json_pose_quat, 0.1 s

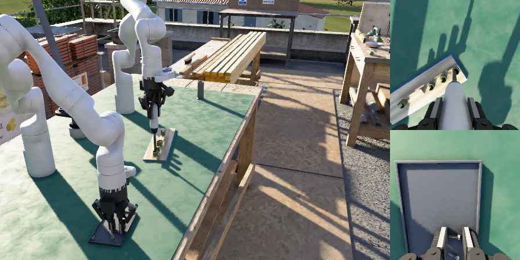R 502 -538 29, 0 0 -100, 99 14 0, 20. L 431 -105 209, 0 -1 -100, -32 -95 1, 32. Camera 958 -1223 702, -28 86 -42, 95 31 1
{"right": {"position": [0.502, -0.538, 0.029], "rotation": [0.001, -0.655, -0.756, 0.000], "gripper": 0.020}, "left": {"position": [0.431, -0.105, 0.209], "rotation": [0.004, 0.987, -0.163, 0.002], "gripper": 0.032}}

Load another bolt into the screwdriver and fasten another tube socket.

{"right": {"rotation": [0.002, -0.655, -0.756, 0.000], "gripper": 0.030}, "left": {"position": [0.431, -0.106, 0.210], "gripper": 0.000}}
